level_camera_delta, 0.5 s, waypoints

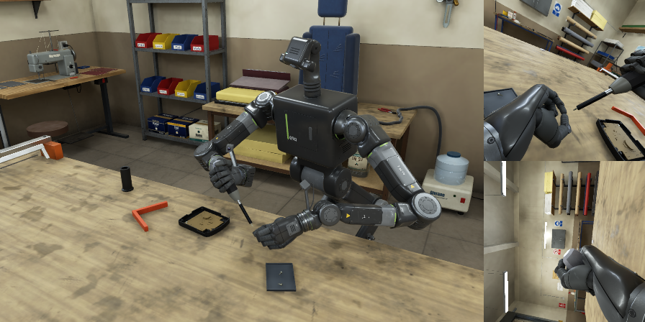R -51 466 1063, 26 -59 -76, -89 15 -42, 0, tips 36 65 102, 20 37 70, 5 35 70, -9 30 66, -21 29 65. L 30 669 1035, -81 43 39, 48 11 87, 0, tips 18 -39 106, 19 -52 108, 6 -43 72, -10 -40 64, -21 -40 58. Base. Camera 734, -1 39 92, 100 2 0

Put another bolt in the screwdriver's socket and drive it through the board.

R482504537530522528500t499505497i501508485m500508487r499512484l499512482 L472504542465537458502t500505501i499493500m500500502r500500501l500500501 B500500500
